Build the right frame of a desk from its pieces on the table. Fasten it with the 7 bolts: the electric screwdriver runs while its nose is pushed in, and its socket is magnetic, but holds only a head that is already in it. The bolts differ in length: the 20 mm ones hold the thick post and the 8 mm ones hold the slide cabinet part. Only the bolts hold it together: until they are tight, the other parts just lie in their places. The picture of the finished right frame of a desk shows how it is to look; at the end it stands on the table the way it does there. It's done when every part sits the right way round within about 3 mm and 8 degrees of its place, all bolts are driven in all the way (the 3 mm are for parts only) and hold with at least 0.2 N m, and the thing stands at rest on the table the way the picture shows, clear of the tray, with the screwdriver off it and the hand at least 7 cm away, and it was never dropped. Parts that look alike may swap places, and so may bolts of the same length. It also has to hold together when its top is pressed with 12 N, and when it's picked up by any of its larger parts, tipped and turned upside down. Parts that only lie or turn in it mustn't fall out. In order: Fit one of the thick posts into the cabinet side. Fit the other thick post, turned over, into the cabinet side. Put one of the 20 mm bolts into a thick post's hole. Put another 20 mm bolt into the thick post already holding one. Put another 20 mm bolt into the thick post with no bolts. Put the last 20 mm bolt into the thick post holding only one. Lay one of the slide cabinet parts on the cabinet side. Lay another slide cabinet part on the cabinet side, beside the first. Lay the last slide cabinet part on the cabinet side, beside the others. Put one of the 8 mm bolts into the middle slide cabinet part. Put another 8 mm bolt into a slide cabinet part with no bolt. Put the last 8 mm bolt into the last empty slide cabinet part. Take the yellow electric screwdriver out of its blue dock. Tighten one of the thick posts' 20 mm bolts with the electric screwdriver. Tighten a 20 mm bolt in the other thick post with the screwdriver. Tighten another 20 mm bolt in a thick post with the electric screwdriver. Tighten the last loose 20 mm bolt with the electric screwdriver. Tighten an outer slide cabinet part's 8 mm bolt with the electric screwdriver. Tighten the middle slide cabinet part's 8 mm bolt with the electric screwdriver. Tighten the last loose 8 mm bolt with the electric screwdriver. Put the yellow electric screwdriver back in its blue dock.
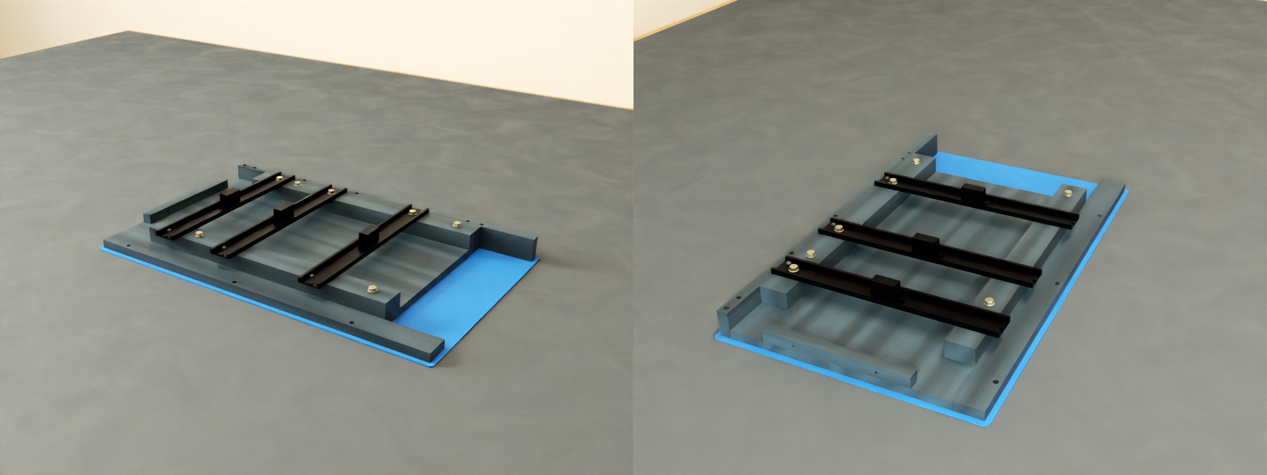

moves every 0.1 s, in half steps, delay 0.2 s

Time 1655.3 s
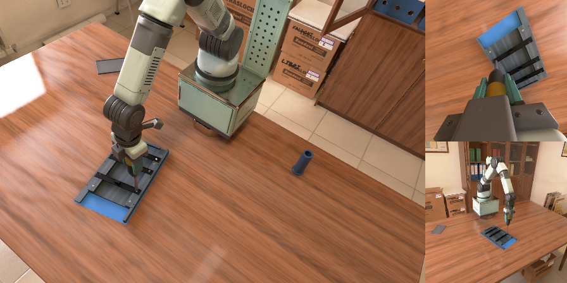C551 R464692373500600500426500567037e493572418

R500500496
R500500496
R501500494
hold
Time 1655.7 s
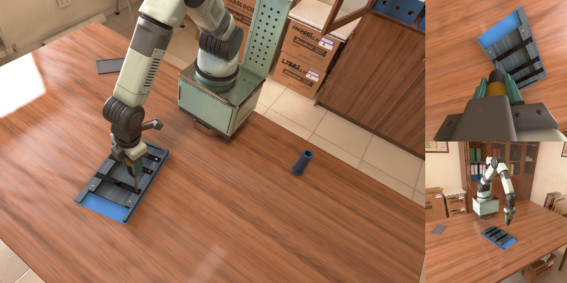C551 R464692373500600501426499567037e493572417

hold
R497500501
hold
R499500506
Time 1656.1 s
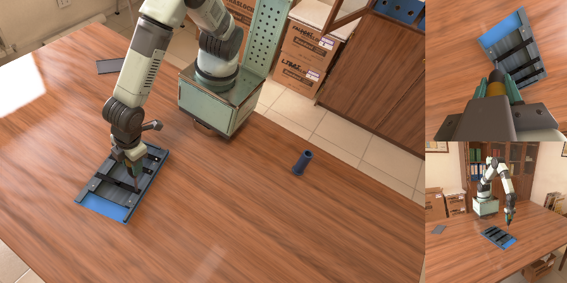C551 R464692372500600500426500567037e493572417

R502500505
R503500503
R504500502
R503500499
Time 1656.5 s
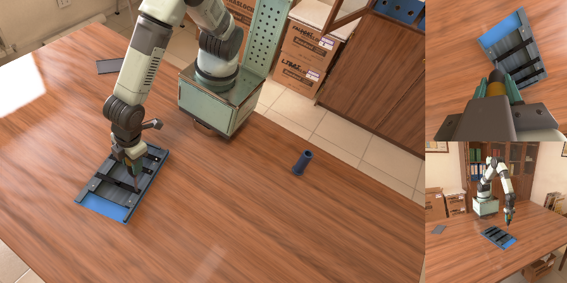C551 R464692373500600500426500567037e493572418

R501500498
hold
R498500499
hold
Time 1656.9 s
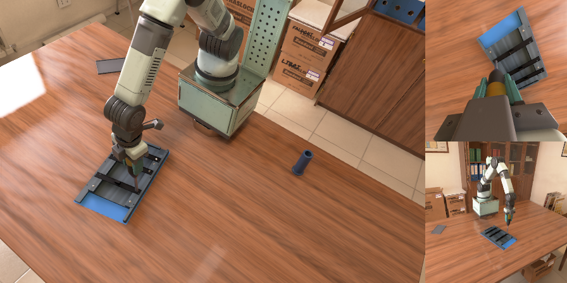C551 R464692373500600500426500567037e493572418

hold
hold
hold
hold
hold
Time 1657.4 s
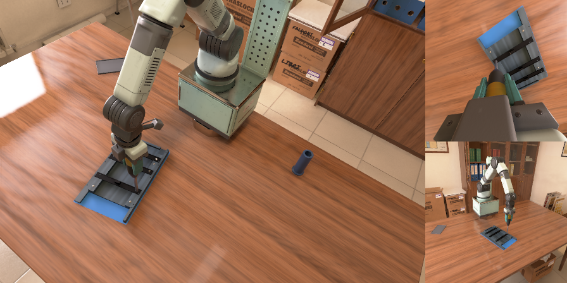C551 R464692373500600500426500567037e493572418

hold
hold
hold
R500502500
hold
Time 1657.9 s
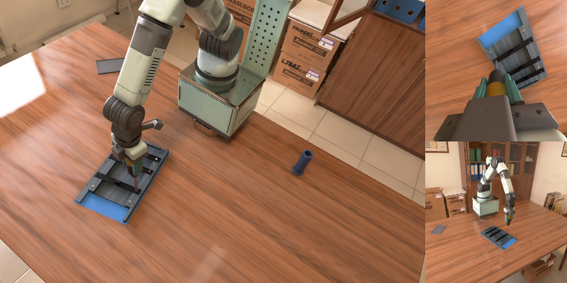C551 R464692373500600500426500567037e493572418

R500506500
hold
hold
R500504500
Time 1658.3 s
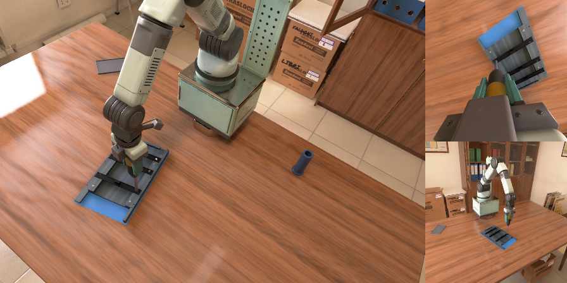C551 R464693373500600500426500567037e493572418

R500506500
hold
hold
R500506500
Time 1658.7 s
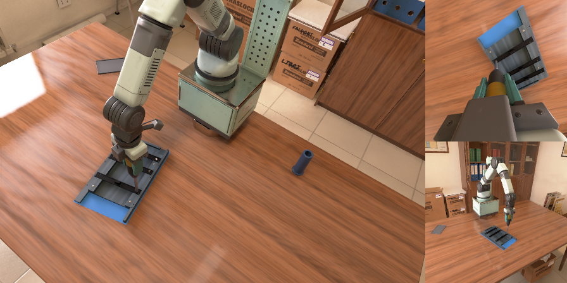C551 R464693373500600500426500567036e493572417

hold
hold
hold
R500506500
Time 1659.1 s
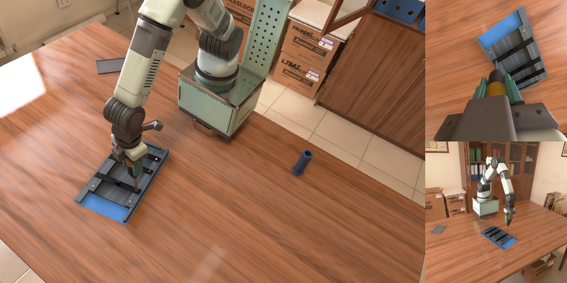C551 R464693373500600500426500567037e493573417

hold
hold
hold
hold
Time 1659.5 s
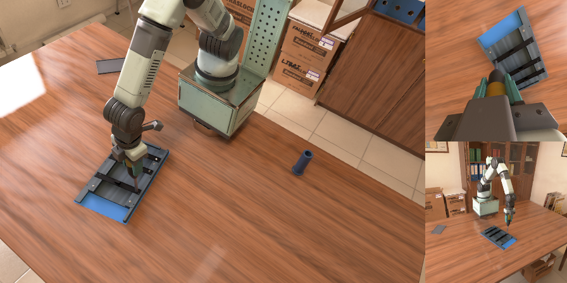C551 R464694373500600500426500567037e493573417

hold
hold
hold
hold
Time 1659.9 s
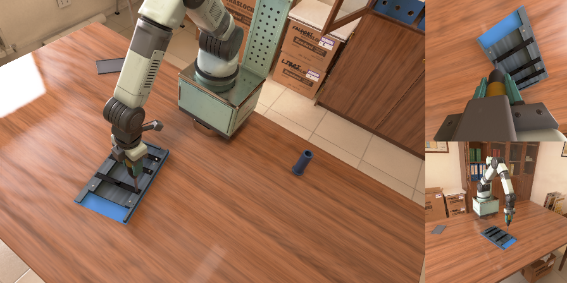C551 R464694373500600500426500567037e493573417

R500506500
hold
R500506500
R500506500
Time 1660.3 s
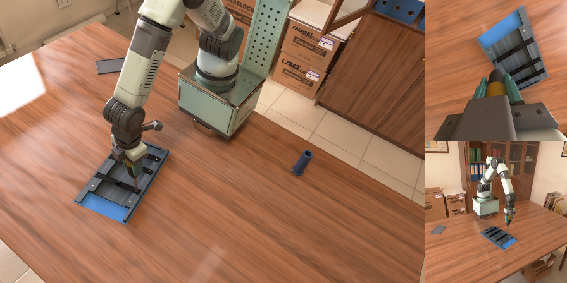C551 R464694373500600500426500567037e493573417

hold
R500506500
hold
R500508500
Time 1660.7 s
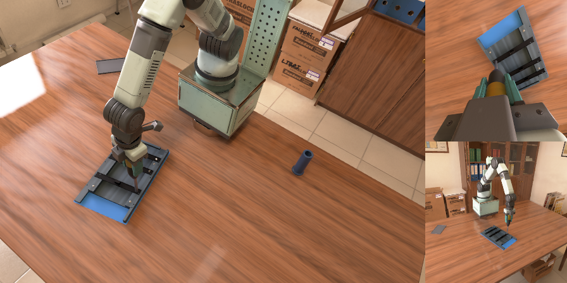C551 R464694373500600500426500567037e492573417

hold
hold
hold
hold
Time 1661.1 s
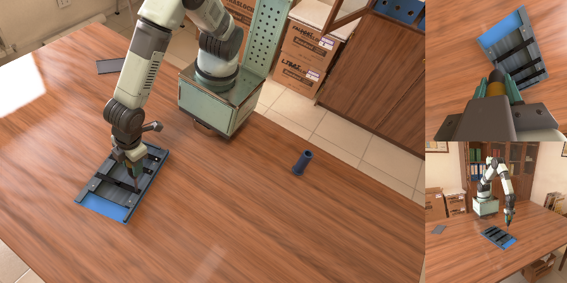C551 R464694373500600500426500567037e492573417

hold
hold
R500508500
hold
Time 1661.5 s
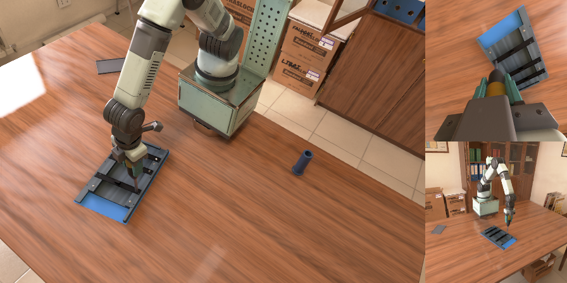C551 R464694373500600500426500567037e492573417

R499506502
hold
hold
hold
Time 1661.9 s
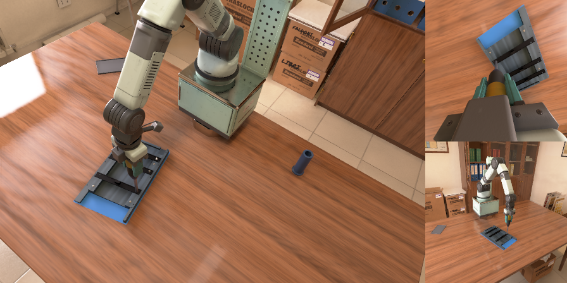C551 R464695373500600500426500567037e492573417

R500508500
hold
hold
hold
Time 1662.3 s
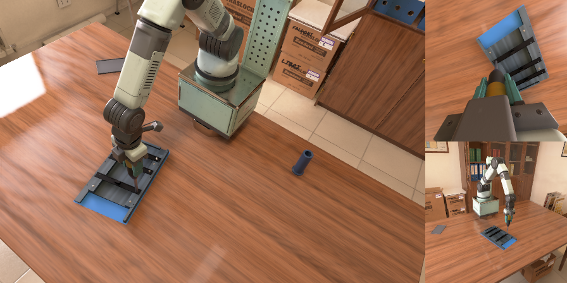C551 R464695373500600500426500567037e492573417

hold
hold
hold
hold
